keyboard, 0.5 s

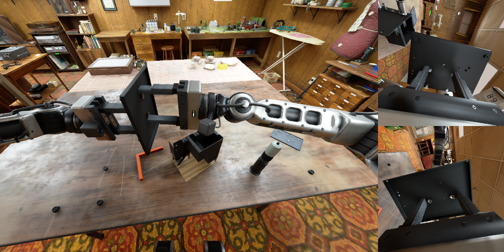R -95 183 245, -100 1 6, -1 -100 0, 74. L -124 214 228, 100 0 -1, 0 -100 0, 58. Base. Head 0 46. Camera 561, 0 72 70, 100 0 0

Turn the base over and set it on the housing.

R> a2 x20 L> x10
